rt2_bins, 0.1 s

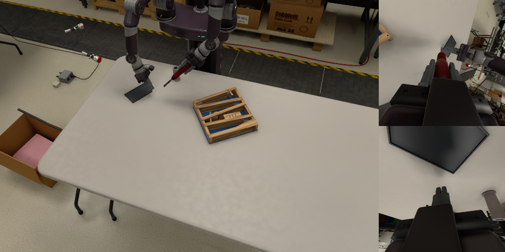R 445 -162 64, 8 41 -91, -99 -11 -13, 2. L 416 47 237, 24 -65 -72, -3 -75 66, 34. Base. Camera 1620 533 1372, -58 -23 -78, -32 95 -4

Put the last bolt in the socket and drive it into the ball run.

0 137 140 128 142 112 127 255 128 130 123 125 123 136 188 128 128 128
